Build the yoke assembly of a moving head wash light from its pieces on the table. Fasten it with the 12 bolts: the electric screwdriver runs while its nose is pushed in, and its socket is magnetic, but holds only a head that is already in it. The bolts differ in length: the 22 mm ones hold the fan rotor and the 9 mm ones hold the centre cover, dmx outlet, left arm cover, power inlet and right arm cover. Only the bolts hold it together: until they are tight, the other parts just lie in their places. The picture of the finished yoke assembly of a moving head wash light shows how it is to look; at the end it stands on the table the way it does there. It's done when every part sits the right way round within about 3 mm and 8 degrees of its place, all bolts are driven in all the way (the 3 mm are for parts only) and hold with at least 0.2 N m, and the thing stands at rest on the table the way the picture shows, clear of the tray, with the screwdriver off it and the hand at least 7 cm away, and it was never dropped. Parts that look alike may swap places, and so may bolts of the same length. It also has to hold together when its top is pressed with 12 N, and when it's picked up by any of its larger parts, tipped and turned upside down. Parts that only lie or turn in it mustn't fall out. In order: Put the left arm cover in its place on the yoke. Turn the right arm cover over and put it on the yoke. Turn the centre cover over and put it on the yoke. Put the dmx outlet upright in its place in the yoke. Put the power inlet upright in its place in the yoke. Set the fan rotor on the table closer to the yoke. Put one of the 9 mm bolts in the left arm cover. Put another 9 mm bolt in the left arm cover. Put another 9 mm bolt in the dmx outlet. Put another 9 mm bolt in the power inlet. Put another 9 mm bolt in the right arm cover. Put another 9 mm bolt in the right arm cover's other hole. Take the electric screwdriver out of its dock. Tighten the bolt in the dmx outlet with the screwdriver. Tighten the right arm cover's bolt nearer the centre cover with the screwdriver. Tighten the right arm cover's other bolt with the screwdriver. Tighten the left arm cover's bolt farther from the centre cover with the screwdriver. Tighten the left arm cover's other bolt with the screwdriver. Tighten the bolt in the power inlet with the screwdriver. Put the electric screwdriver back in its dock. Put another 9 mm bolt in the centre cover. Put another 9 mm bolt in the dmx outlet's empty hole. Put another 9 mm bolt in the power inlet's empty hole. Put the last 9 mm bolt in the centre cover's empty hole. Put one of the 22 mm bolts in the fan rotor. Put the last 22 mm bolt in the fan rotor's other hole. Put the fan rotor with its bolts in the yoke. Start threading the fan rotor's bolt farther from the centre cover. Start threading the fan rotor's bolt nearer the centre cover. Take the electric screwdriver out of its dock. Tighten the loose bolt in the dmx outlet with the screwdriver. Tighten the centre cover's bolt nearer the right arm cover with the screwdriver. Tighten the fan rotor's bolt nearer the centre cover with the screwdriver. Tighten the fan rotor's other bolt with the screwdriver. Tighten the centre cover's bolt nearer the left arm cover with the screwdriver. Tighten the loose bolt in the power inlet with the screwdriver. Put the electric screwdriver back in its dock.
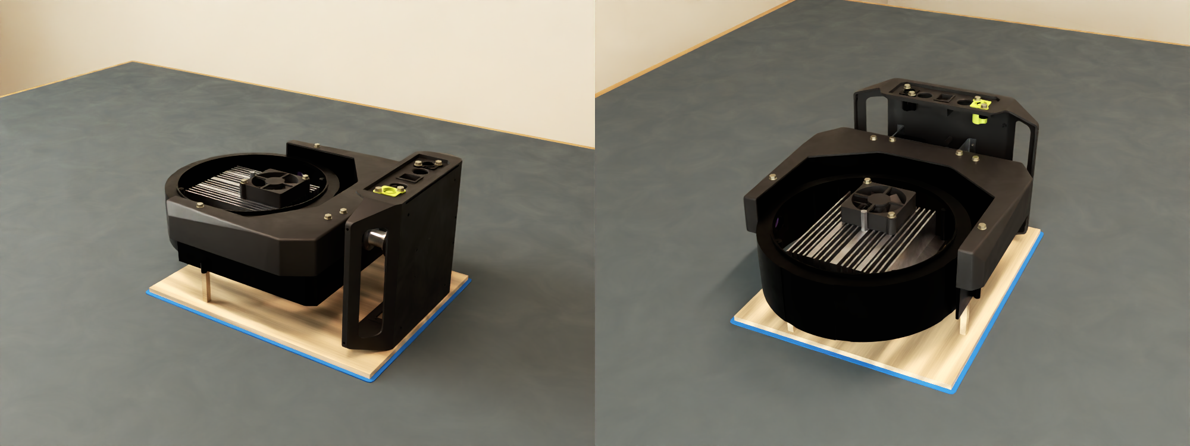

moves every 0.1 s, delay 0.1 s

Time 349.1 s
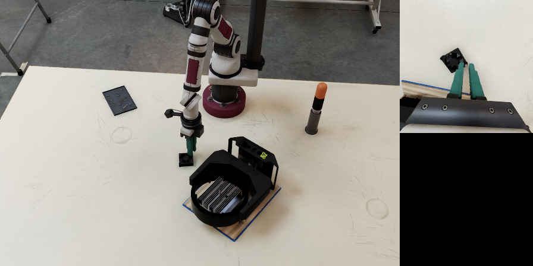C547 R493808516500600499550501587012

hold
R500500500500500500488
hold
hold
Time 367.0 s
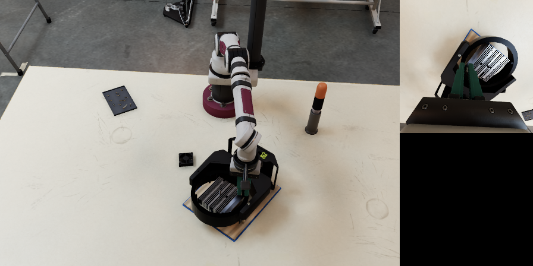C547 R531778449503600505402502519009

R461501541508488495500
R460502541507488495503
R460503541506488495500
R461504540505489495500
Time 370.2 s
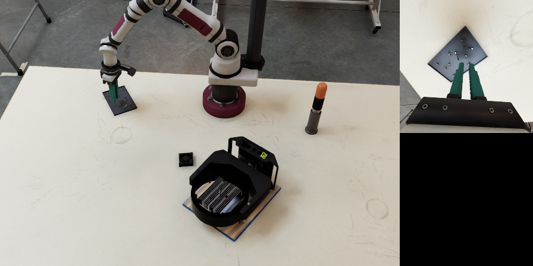C547 R416805580494600502466500406012

hold
R500500500
hold
hold
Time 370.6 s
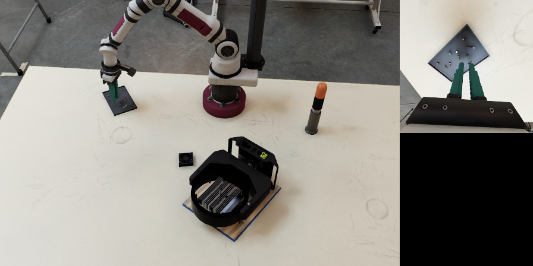C547 R416806580493600503466501406012

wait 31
R502501499
R508503497
R513505495500501500500
R514507495500502501500
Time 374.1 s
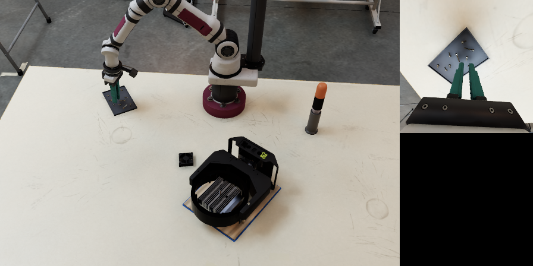C547 R418806580493600503466501406012

R512508496500502500500
R507509497
R502508499
R500506500
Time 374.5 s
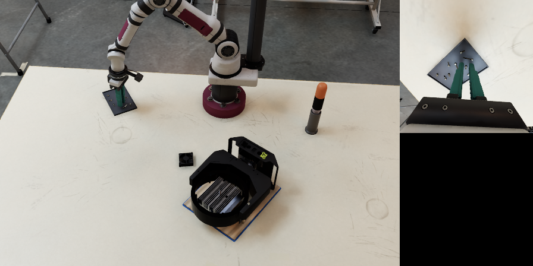C547 R422810578493600503464501407012

R500504500
R500502500
hold
R500500500500500500488
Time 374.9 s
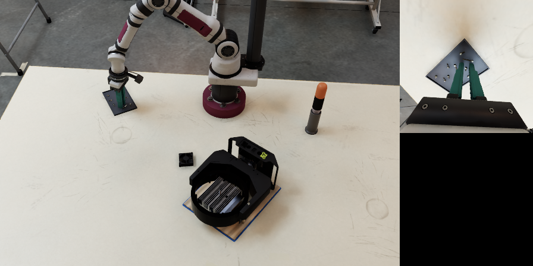C547 R422812578493600503464501407012

hold
hold
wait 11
R500496500
R500489500
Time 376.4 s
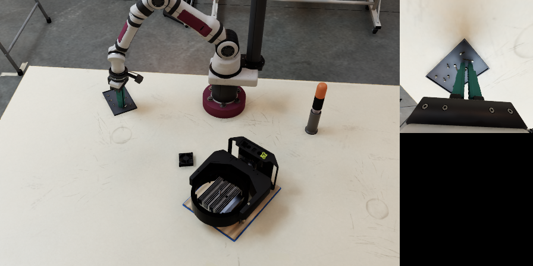C547 R422812578493600503464501407006

R507485494500499497500
R518486484499498491500
R528489474498496485500
R536492466497495481500
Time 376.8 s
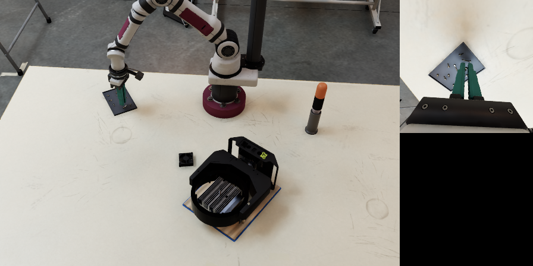C547 R425806575498600503465502406006

R540495462496495478500
R542498461495495477500
R542500461495494476500
R542501461495494476500
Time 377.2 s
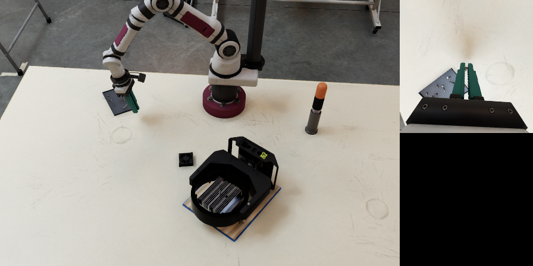C547 R441804560527596500474507404006

R541501461495494476500
R541501461495494476500
R541500462494495476500
R541500463494495477500
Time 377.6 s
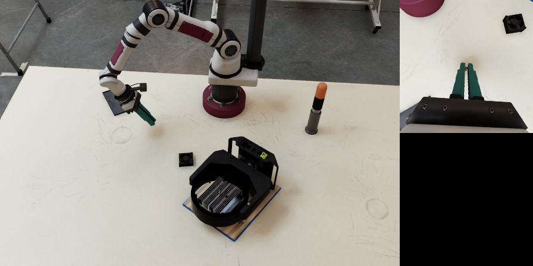C547 R458804544557582500486509401006

R541498463495495477500
R541497462495496477500
R540496463495497477500
R540494464495497478500
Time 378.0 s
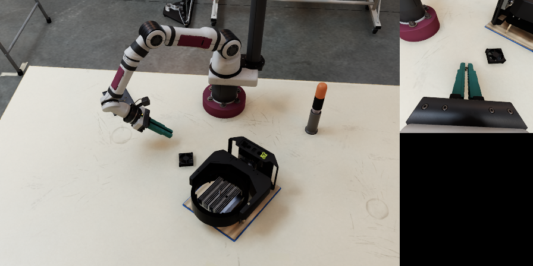C547 R475804529581559501496506400006

R536495468496497480500
R530499473497498484500
R521504482498500489500
R510508491
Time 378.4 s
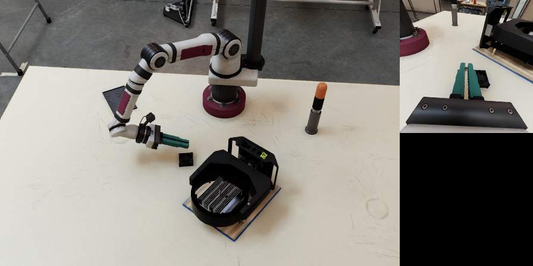C547 R490802516594535503503502400006

R502508497
R500505499
R500502500500500500500
hold
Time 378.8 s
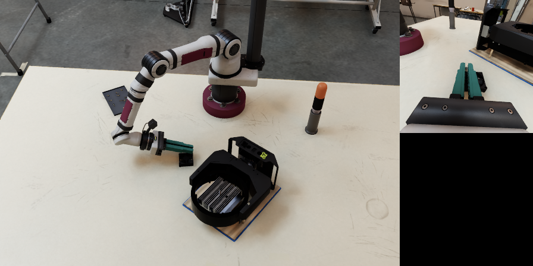C547 R492805513595531502502501400006

hold
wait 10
R499501500
R499503500
R500503500
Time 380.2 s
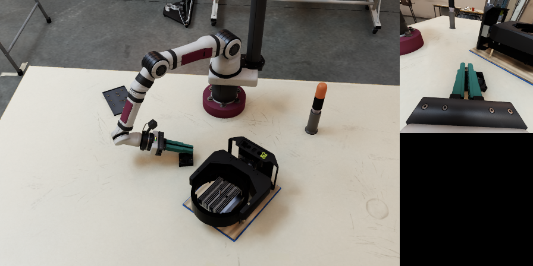C547 R492805513595530502502501400006

hold
R500501500
R500502500
hold
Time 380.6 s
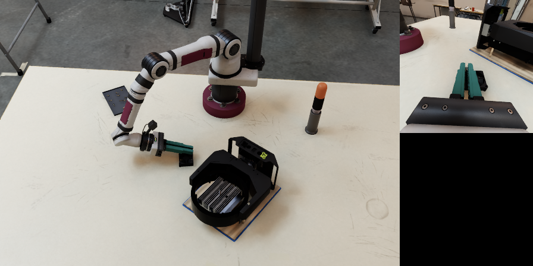C547 R492806513595530502502501400006

R500501500
R500502500
R500503500
hold
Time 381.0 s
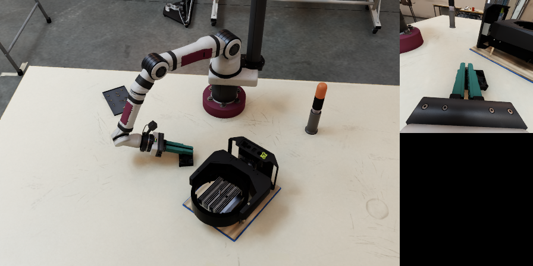C547 R492807513595530502502501400006

hold
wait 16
R500500500500500500515
R500500500500500500506
hold
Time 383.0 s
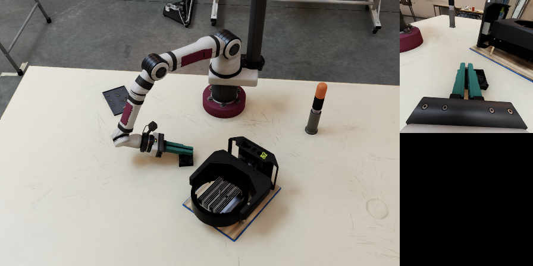C547 R492808513595530502502501400008

hold
hold
hold
hold
hold
